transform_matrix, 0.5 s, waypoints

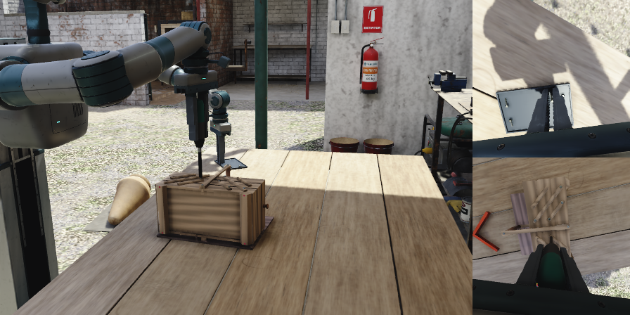R 565 -80 1047, 0 0 -100, -34 -94 0, 32. L 431 622 775, 0 0 -100, -58 81 0, 7. Base. Camera 962 -1292 1329, -23 94 -26, 97 23 -2
right matrix: 0.939 -0.345 0.003 0.565 -0.345 -0.939 0.003 -0.080 0.001 -0.004 -1.000 1.047; gripper: 0.032
left matrix: -0.814 -0.581 0.001 0.431 -0.581 0.814 0.001 0.622 -0.001 0.000 -1.000 0.775; gripper: 0.007
base: 0.000 0.000 0.000

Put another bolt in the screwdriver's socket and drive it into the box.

right matrix: 0.939 -0.345 0.003 0.564 -0.345 -0.939 0.003 -0.080 0.001 -0.004 -1.000 1.043; gripper: 0.023
left matrix: -0.814 -0.581 0.001 0.431 -0.581 0.814 0.001 0.622 -0.002 0.000 -1.000 0.775; gripper: 0.009
